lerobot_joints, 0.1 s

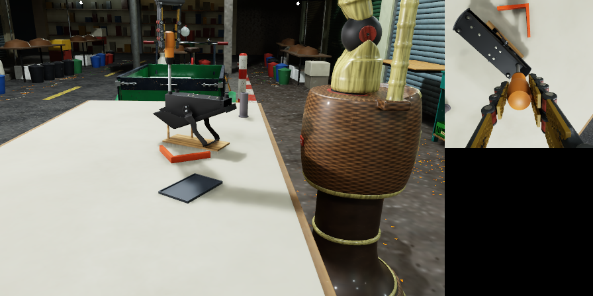R joints -2 18 16 79 -1 63 68, 677 16 351, 5 -2 -100, 91 41 3, 36. Torso joints 215. Base. Camera 457 1288 400, 3 -95 -31, -100 -3 1
{"j1.pos": -1.8, "j2.pos": 18.1, "j3.pos": 16.1, "j4.pos": 79.4, "j5.pos": -1.3, "j6.pos": 63.1, "j7.pos": 68.4, "grip.pos": 27, "t1.pos": 214.6, "forward.pos": 0.0, "left.pos": 0.0, "turn_left.pos": 0.0}

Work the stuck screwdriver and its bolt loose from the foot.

{"j1.pos": -1.7, "j2.pos": 18.0, "j3.pos": 16.0, "j4.pos": 79.4, "j5.pos": -1.0, "j6.pos": 63.3, "j7.pos": 68.1, "grip.pos": 15, "t1.pos": 214.8, "forward.pos": 0.0, "left.pos": -0.1, "turn_left.pos": 0.0}
